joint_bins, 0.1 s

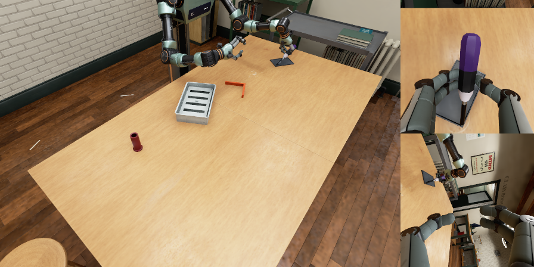R joints 19 24 93 108 -69 -60, 584 -155 276, 35 94 4, 11 -8 99, 40, tips 0 -29 129, 12 28 131, -12 28 131. L joints 42 1 65 -24 -93 164, 669 346 74, 21 42 -88, 97 -22 12, 24, tips 0 20 146, 12 -20 146, -12 -21 146. Torso joints 651. Base. Camera 1212 -1264 877, -45 52 -72, 76 65 -1

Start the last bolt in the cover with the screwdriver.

128 128 128 128 128 128 82 128 128 128 128 128 128 128 128 128 138 127 110 125 126 132 19 128 128 128 128 128 128 128 128 128 128 128 128 128
